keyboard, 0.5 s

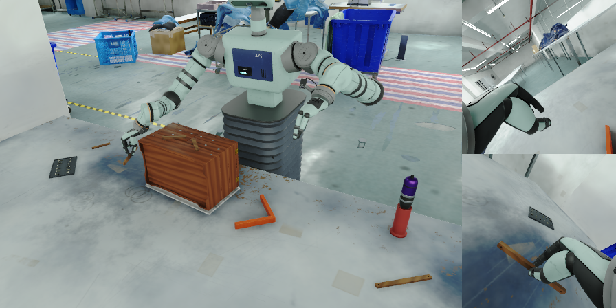R -442 699 1280, -3 99 -14, -98 0 20, 0, tips 13 33 104, 14 46 106, 5 38 53. L 164 434 867, -36 92 -14, 42 29 86, 6, tips 13 -26 104, 13 -52 105, 5 -36 62. Base. Camera 750, -2 49 87, 100 4 0

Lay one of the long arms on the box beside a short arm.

R> d7 r62 s4 q16 L> x1
